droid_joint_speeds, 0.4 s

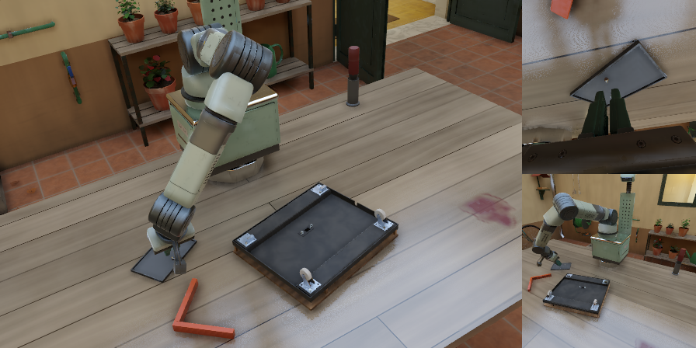R joints 6 71 -40 97 27 53 126, 291 -303 48, -53 0 -85, -1 -100 0, 10. Camera 1191 -469 869, -73 35 -58, 48 87 -9

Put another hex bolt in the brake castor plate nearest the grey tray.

[0.01, 0.28, -0.01, -0.31, -0.08, 0.28, 0.16, 0.89]
